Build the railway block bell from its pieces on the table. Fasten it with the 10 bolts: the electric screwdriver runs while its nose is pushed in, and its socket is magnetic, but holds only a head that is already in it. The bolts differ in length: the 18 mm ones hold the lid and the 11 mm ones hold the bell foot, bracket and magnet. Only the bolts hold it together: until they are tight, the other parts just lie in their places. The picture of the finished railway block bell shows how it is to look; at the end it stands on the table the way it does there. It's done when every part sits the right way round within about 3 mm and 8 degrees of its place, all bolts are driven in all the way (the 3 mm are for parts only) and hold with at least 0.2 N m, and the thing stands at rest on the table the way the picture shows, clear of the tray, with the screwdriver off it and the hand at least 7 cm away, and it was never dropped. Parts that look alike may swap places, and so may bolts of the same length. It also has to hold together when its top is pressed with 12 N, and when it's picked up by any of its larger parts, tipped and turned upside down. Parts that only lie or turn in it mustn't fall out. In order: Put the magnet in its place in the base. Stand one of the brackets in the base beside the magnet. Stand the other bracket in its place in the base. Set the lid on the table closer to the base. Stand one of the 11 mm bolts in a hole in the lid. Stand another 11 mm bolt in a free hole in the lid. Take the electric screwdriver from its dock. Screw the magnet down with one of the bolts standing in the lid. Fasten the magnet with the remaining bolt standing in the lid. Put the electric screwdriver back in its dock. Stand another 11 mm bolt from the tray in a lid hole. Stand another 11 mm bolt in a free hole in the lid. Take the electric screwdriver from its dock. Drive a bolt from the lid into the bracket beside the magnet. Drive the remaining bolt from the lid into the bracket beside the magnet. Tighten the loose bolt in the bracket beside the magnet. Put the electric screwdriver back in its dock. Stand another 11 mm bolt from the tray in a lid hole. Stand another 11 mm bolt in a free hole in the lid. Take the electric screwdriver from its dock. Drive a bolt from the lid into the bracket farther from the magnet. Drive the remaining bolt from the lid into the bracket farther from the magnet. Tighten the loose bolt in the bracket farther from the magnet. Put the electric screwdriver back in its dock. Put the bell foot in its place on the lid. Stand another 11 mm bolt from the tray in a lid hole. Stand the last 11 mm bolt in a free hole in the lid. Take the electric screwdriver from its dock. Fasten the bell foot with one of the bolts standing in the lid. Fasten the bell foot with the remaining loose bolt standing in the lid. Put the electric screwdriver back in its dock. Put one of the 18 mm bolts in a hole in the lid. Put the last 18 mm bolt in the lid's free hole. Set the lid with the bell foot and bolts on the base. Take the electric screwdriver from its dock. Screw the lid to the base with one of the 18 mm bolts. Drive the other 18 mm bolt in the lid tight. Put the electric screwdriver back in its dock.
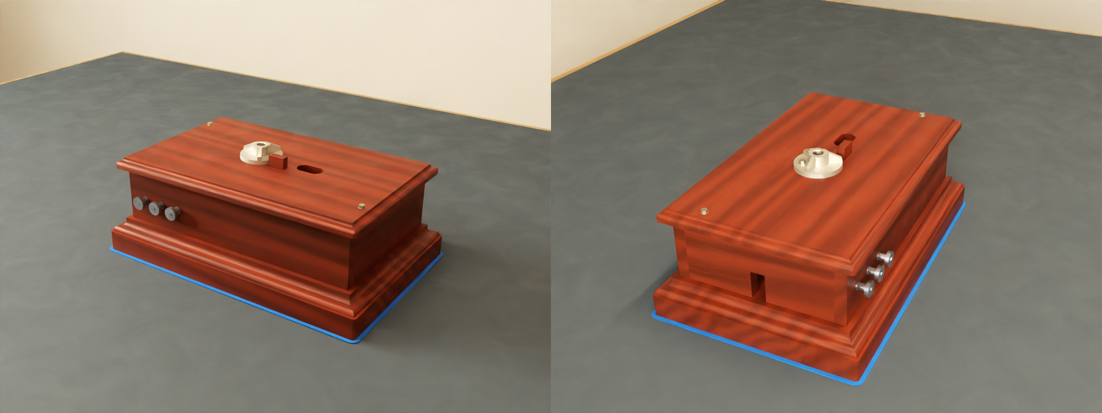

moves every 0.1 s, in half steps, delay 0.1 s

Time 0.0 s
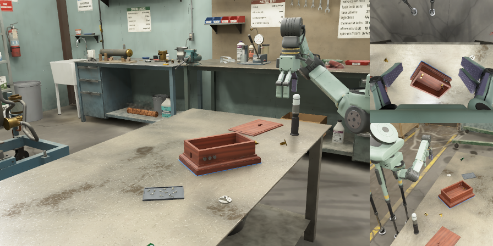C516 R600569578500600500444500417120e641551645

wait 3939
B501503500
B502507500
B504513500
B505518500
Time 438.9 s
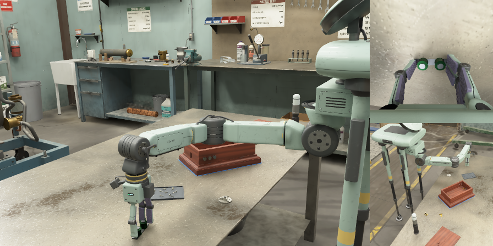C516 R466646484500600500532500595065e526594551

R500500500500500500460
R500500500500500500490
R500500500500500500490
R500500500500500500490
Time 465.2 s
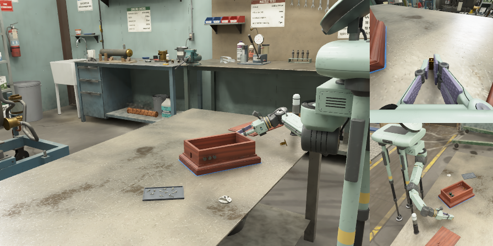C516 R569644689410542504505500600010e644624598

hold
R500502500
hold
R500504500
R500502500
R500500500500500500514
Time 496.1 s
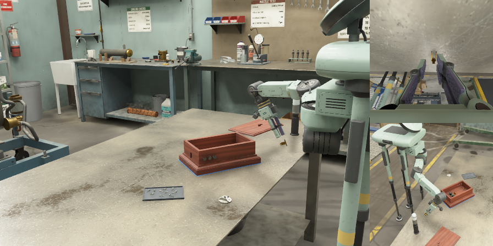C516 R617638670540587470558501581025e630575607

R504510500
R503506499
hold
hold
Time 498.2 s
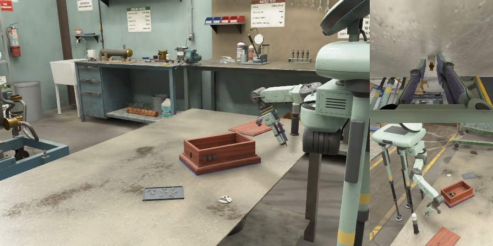C516 R620644669540587470559500580025e634578606

hold
R498500499500500500475
hold
R500500500
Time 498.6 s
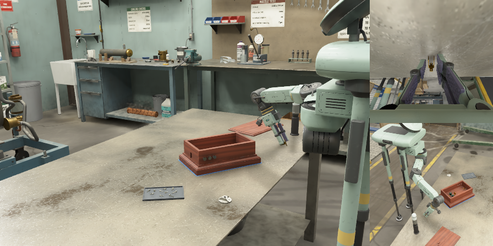C516 R620645669540587470559500580023e634578606

hold
hold
hold
hold
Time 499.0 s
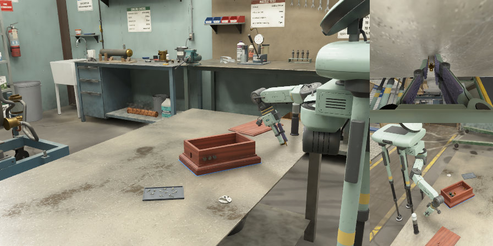C516 R620645669540587470559500580013e634578606

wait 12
R500498500
R500494500
R498486499501500503500
R496480500500498506500
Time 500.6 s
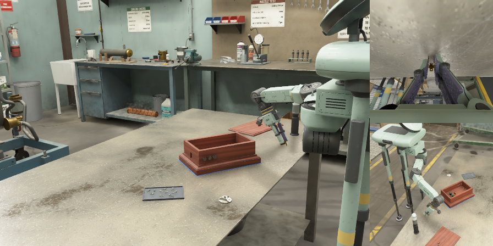C516 R620644669540587470559500580013e634578606

R491478501499494519500
R485484501499488532500
R480490501498484544500
R475496503499482553500
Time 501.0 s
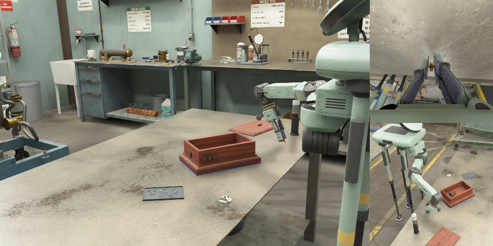C516 R618640669530591472555508583013e638575605

R473500504501480558500
R471502504504478562500
R471502502506478562500
R471502504510478564500
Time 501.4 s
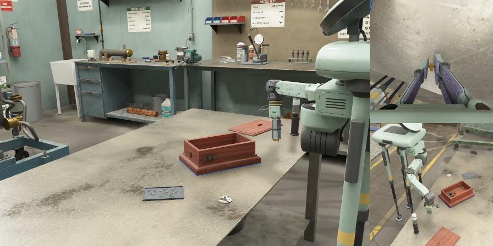C516 R611640670489596475531527591013e652582600

R471500504512478563500
R469500503515478561500
R469500503517480562500
R469500503519482561500
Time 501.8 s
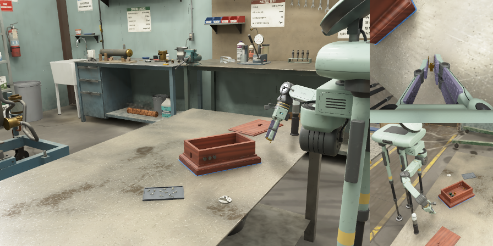C516 R606640670455587478505527596013e659591597

R473500503521486557500
R475502503520488553500
R480506503518490543500
R484514502514492531500
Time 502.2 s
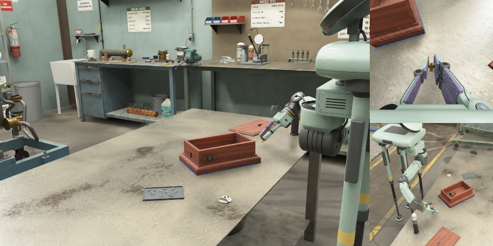C516 R600640671425564482485510598013e663606593

R491518501508496518500
R496518500503498510500
R500514500501500503500
R500510500
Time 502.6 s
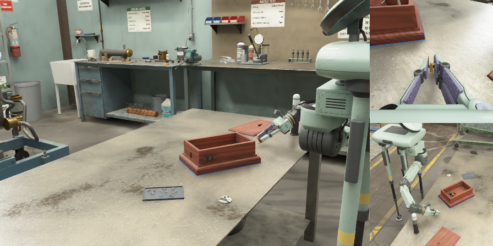C516 R597643671416552483481500598013e662613592

hold
R500502500
hold
hold
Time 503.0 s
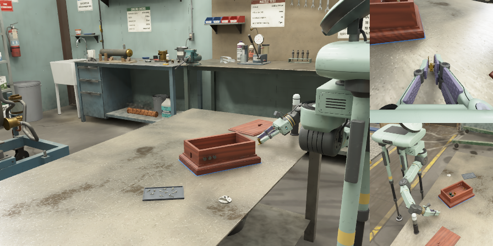C516 R597644671416552484481500598013e662614592

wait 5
R500502500
R500504500
hold
R500500500500500500514
R500500500500500500512
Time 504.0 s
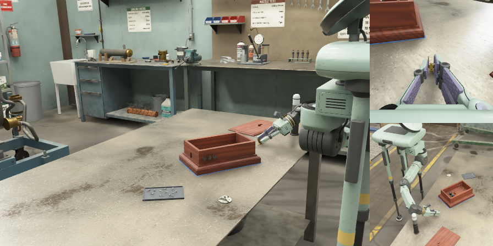C516 R597645671416552484481500598013e662614592

hold
hold
hold
hold
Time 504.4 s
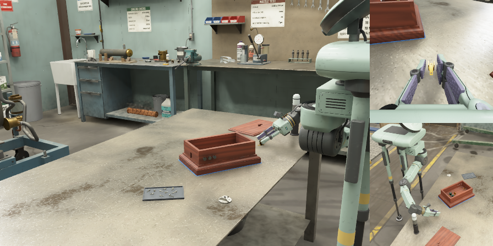C516 R597645671416552484481500598025e662614592

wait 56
R502498501
R506496500
R514492503501500496500
R519488505501500492500e506474502
R516484504501500485500
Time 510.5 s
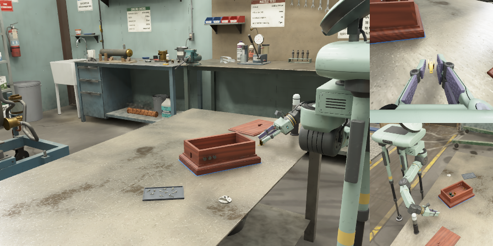C516 R600643672417554484481500598025e662612592

R512484502505500476500
R503488499507500464500
R493488497509500454500
R486490497511500449500
